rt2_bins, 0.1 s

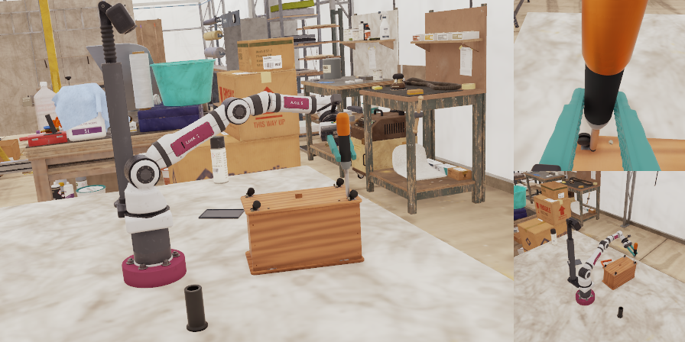R 515 -137 292, -14 -89 -43, -99 16 -2, 29. Camera -60 -1504 608, 23 95 -22, 96 -25 -8

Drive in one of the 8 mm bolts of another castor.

0 128 128 128 128 128 128 254
